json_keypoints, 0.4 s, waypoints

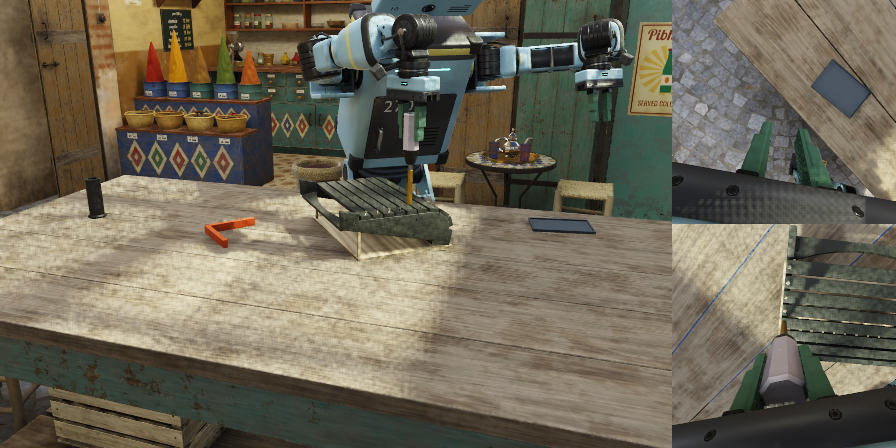R 648 -223 270, 0 0 -100, -92 -40 0, 34. L 486 371 255, 26 0 -96, 0 -100 0, 26. Base. Camera 1850 -704 498, -92 24 -32, 25 97 -1
{"right": {"points": [647.8, -223.0, 390.1, 672.7, -212.5, 270.1, 623.5, -233.8, 270.1]}, "left": {"points": [454.5, 370.8, 370.6, 486.1, 348.0, 254.8, 485.9, 394.1, 254.9]}, "base": [0.0, 0.0, 0.000]}

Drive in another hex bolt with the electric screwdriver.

{"right": {"points": [649.3, -244.5, 391.4, 659.0, -240.6, 271.5, 640.8, -248.7, 271.4]}, "left": {"points": [453.4, 369.9, 369.7, 485.0, 347.0, 253.9, 485.1, 393.0, 254.0]}, "base": [-0.1, -0.1, 0.000]}
